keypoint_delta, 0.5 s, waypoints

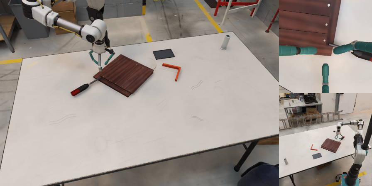R -234 926 1012, -6 100 0, -86 -5 -51, 39, tips 0 -27 168, 22 13 168, -22 13 167. Base. Camera 1783, 1 76 66, 100 -1 0

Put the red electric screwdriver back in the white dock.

R500497500550503531452498472t500471531i527516532m472516532 B500500500
